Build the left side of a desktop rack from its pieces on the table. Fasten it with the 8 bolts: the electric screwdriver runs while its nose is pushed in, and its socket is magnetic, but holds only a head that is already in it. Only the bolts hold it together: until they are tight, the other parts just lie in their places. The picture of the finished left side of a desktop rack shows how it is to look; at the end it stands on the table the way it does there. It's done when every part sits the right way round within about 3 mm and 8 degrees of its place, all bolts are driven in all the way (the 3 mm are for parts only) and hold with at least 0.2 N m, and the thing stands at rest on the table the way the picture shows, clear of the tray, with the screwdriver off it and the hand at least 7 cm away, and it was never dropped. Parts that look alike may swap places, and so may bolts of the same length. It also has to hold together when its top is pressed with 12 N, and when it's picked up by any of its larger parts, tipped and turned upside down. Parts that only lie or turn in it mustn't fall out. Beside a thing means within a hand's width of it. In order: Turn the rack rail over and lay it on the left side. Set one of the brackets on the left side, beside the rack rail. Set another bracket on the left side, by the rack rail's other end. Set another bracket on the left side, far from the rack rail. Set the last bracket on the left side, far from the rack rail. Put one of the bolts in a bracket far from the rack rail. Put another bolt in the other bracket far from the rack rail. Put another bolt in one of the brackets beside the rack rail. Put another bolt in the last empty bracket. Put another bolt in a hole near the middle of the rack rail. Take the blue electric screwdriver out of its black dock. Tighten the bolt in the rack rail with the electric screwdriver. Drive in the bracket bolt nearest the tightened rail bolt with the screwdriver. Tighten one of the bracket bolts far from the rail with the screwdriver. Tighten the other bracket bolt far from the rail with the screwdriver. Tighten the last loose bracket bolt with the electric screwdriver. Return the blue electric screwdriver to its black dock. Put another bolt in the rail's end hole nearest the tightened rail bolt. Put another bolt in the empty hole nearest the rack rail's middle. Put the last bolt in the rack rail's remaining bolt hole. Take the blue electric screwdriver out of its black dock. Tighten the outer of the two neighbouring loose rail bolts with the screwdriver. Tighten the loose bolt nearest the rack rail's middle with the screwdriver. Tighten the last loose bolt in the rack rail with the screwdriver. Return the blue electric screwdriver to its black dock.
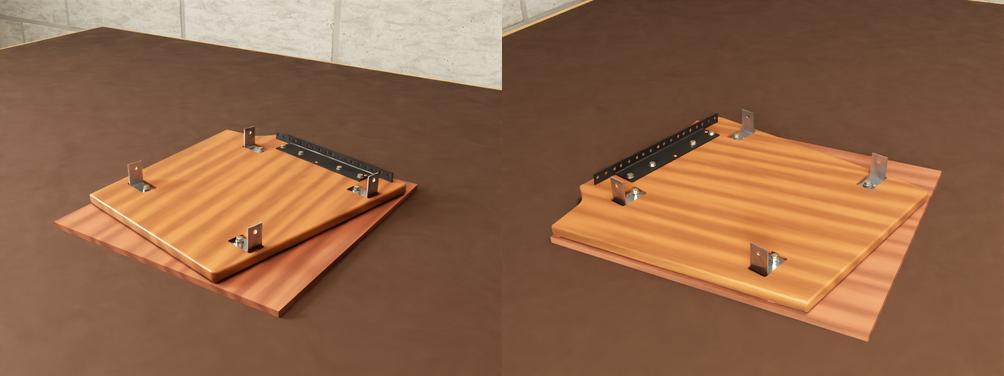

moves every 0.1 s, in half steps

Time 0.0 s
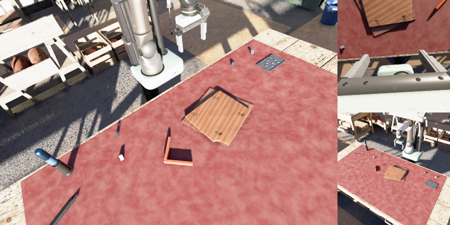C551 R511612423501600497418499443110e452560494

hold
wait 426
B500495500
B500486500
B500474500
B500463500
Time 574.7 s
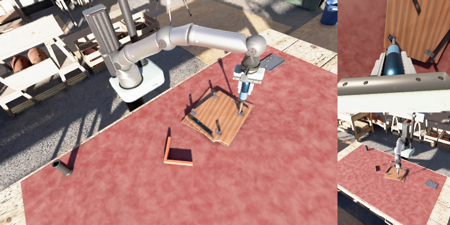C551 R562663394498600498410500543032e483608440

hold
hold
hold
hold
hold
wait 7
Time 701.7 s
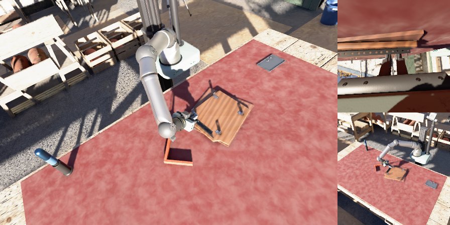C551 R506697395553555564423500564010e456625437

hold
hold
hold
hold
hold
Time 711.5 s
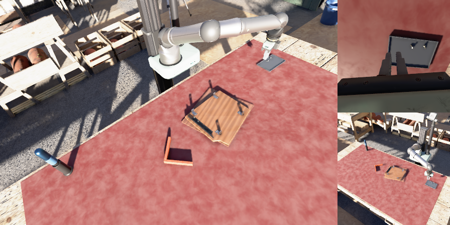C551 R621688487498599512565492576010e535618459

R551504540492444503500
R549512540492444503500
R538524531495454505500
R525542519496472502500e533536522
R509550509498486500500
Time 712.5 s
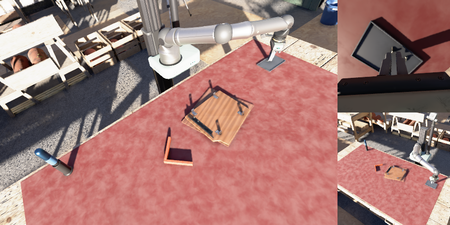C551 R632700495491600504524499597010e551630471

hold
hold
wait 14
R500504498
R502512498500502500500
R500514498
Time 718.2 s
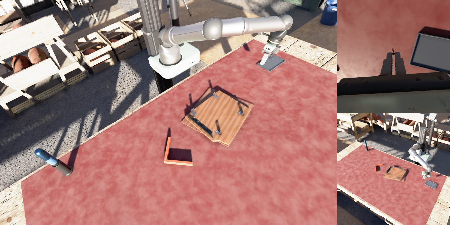C551 R609688471475597497567519571006e536617461

R436500438483538512500
R438502437483536512500e466484482
R437500435481536510500
R437502435481536510500
R438502437479536511500
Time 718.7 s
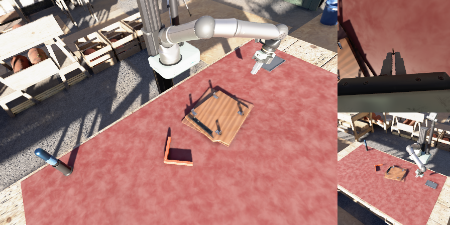C551 R592688454464593493585536539006e527611456

R438502437479536509500e470490488
R438502437479534509500
R437500431477534509500
R437498433475534509500
R437498435475532509500e475490491
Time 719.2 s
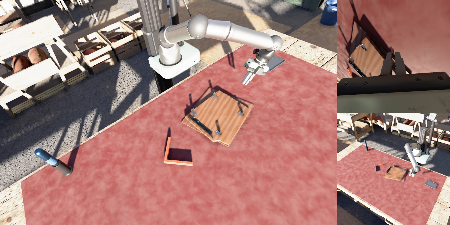C551 R575689436453587487588548500006e519608454

R436498438475532507500
R433500436475532507500
R433500436473530507500
R436502440470530506500e479496493
R434502442470530506500
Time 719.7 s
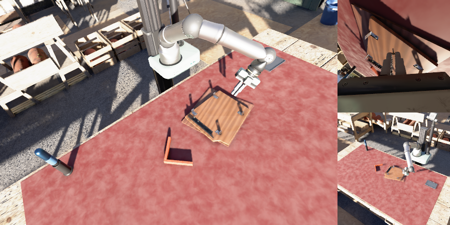C551 R557689418443580482579548462006e513605452

R436502440470530506500
R440502437470528506500
R441502435468526506500
R441500435468526504500e488510487
R437496435468526504500
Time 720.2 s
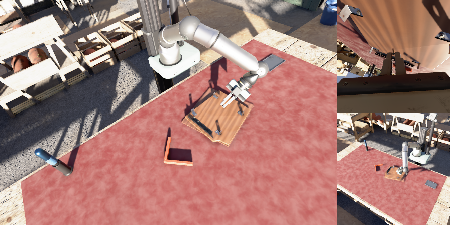C551 R540690400433571477562535430006e509606449

R435498436466526504500
R437498435464524504500
R439498435466522504500e488516485
R442498437466522502500
R447506448468520502500
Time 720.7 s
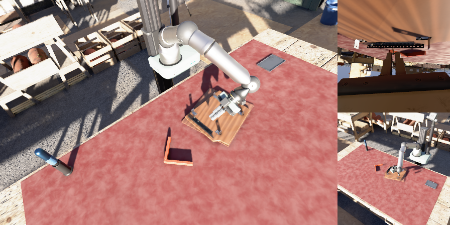C551 R523690382425560472542511410006e506610446

R459516461474514503500
R475522475484508502500
R489522491
R498516498
R500510500
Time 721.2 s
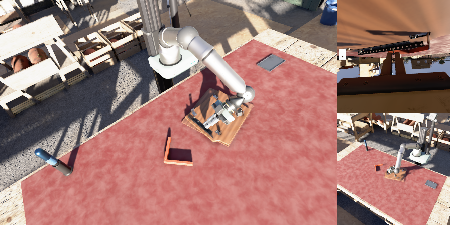C551 R517695376422556471535499406006e506614444

hold
R500502502
hold
hold
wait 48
R500502500498500500500
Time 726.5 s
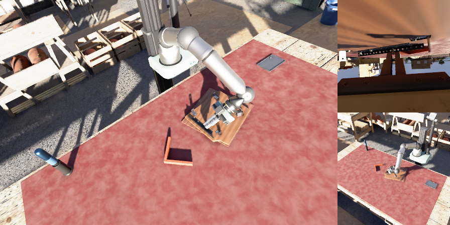C551 R517695376422556471535499406006e506614444

hold
R502504500498502498500
R500506500
R500504498500500500500
R498502498
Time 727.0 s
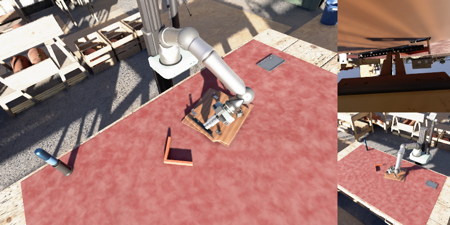C551 R517696376422556470534498406006e506615443

hold
R498502500
R498504500
hold
R500502500
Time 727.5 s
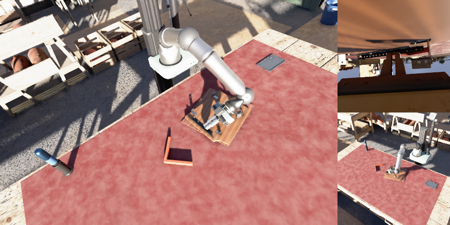C551 R517697375422556470534498406006e506615443

R500502500
R500502500
R502502500
hold
hold
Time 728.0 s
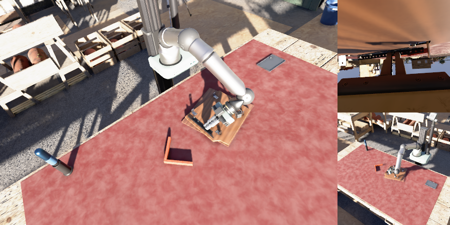C551 R517697375422556470534498406006e507616443

hold
R500500500
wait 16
R500500500500500500504
hold
hold
hold
hold
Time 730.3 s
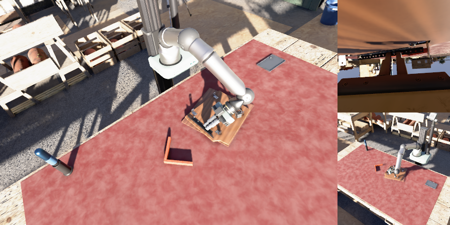C551 R517697375422556470534498406010e507616443

hold
hold
hold
hold
hold
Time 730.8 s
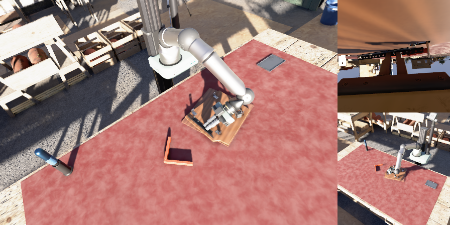C551 R517697375422556470534498406010e507616443

hold
hold
hold
hold
hold
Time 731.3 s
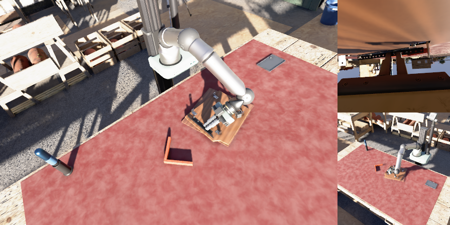C551 R517697375422556470534498406010e507616443

hold
hold
hold
hold
hold
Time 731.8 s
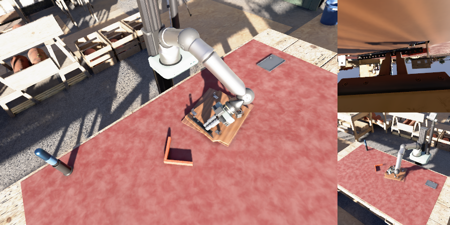C551 R517697375422555470534498406010e507616443

hold
hold
hold
hold
hold
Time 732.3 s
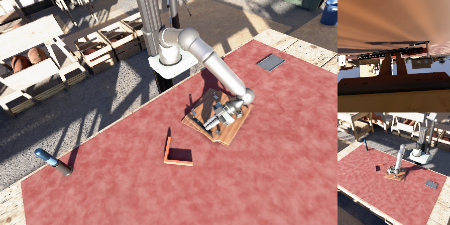C551 R517697375422556470534498406010e507616443

hold
hold
hold
hold
hold
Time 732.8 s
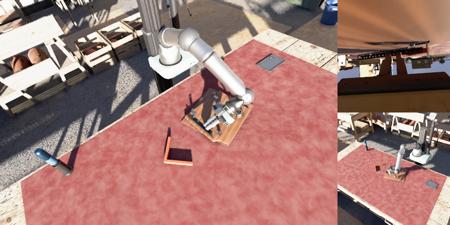C551 R517697375422556470534498406010e507616443

hold
hold
hold
hold
hold
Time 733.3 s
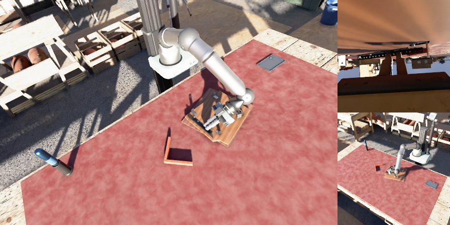C551 R517697375422556470534498406010e507616443

hold
hold
hold
hold
hold
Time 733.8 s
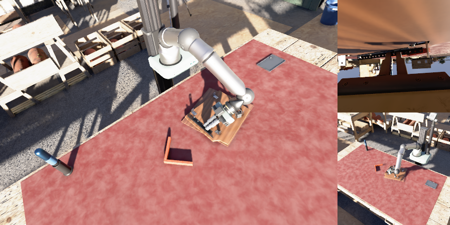C551 R517697375422556470534498406010e507616443

hold
hold
hold
hold
hold
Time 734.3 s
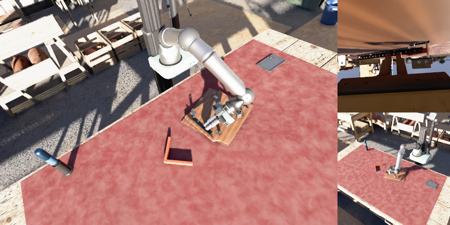C551 R517697375422556470534498406010e507616443

hold
hold
hold
hold
hold
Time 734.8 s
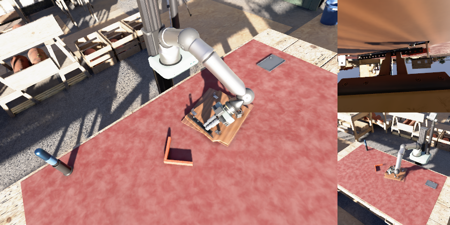C551 R517697375422556470534498406010e507616443

hold
R500490502
R502474504e490486503
R514464514506494497500
R533470534517486492500
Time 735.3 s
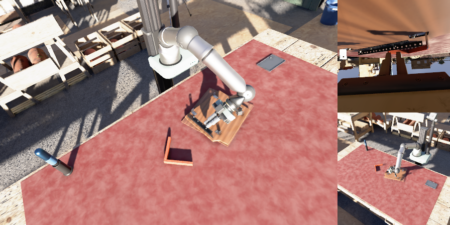C551 R518693377423557470536499407010e505612444

R551478552525480487500
R560492561528474484500
R561500565530472484500
R561502567528470482500e482470514
R561502567526468483500
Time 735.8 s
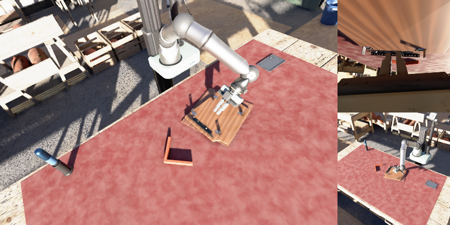C551 R534690394440574470559515421010e502601450

R563500567526468483500
R565500566524466483500
R563498565520466483500e485480512
R565498564518464484500
R567500564518462484500
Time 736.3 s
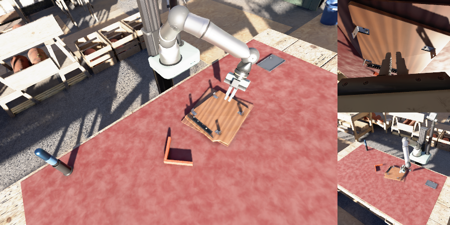C551 R552690413463588470584518448010e498595454

R567500564516462484500
R566498562514462484500e490492503
R566496562512460482500
R564498562510460483500
R565498566506460483500e498496502
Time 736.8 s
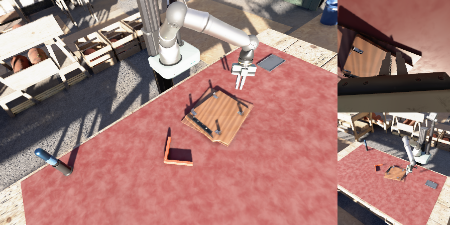C551 R569689431488595472599508485010e497592456

R565500568504460483500
R565500568502460484500
R567500568500458484500
R565500568500458482500e510504501
R563500567498460482500
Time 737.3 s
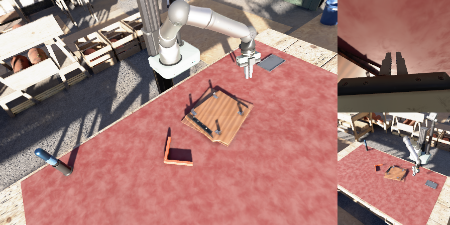C551 R587689450514596474597493525010e499592457

R563498565494460483500
R565494568492460483500e523502505
R567496568490462481500
R571500570488462481500e535508510
R567500570486462482500
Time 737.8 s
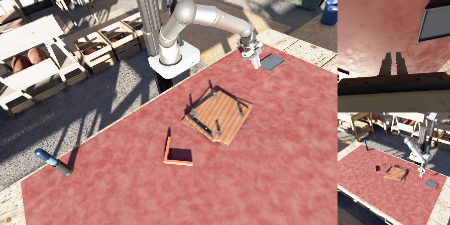C551 R606689469539589476578482560010e507593459

R563500565484462482500
R560500563482464482500e540510511
R565502564479466480500
R565504564477466481500e550524510
R563502567475466481500
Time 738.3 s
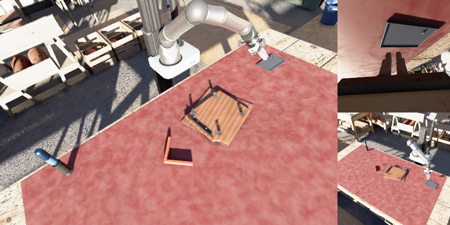C551 R623689486561576478550485585010e520596463

R561502565475470481500e554534509
R563504565473472481500
R553518552478476483500
R535538536484484488500
R516544516493492493500
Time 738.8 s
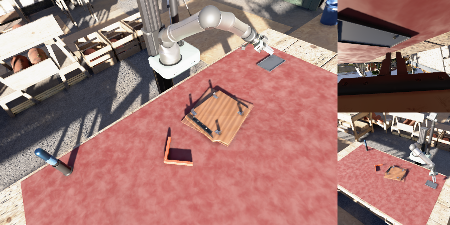C551 R638694501577561480526499596010e534607466

R507534505
R500520498500500500500e507522491
R500512498
hold
hold
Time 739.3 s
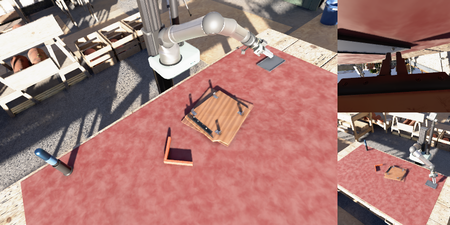C551 R639699501578560480525499597010e537612465

hold
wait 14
R502504500500502500500
R504512500500504500500
R504514500500506500500
R502510498
